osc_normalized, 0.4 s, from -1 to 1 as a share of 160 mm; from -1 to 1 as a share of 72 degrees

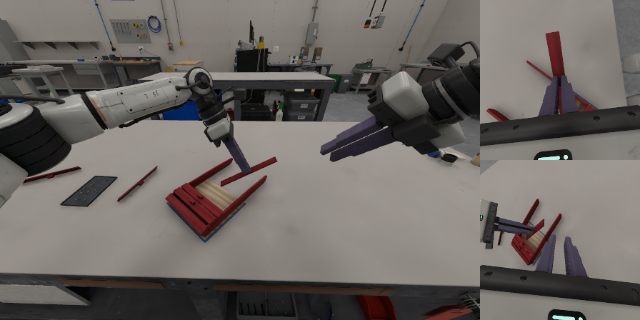R 473 -194 244, 48 41 -78, -14 -84 -53, 19. L 544 0 139, -8 -46 -88, -99 -7 13, 7. Base. Camera 158 3 439, 82 3 -57, 4 -100 0

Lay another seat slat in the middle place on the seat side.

[0.000, 0.000, 0.000, 0.000, 0.000, 0.000, 0.71, -0.067, 0.476, -0.149, 0.197, -0.156, -0.360, 1.00, 0.000, 0.000, 0.000]
